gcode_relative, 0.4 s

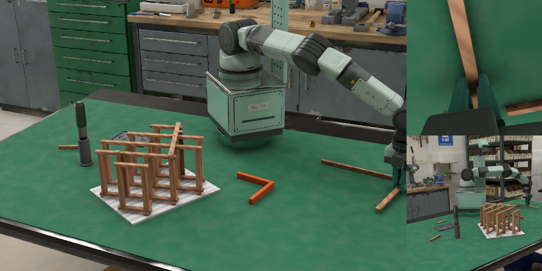R -292 545 21, 0 1 -100, 55 -84 -1, 13. Camera 739 1894 896, -27 -88 -40, -95 31 -3

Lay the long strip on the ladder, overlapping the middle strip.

G91 G1 X6.5 Y-1.0 Z77.7 A-0.3 B0.3 C-9.9 S0.3
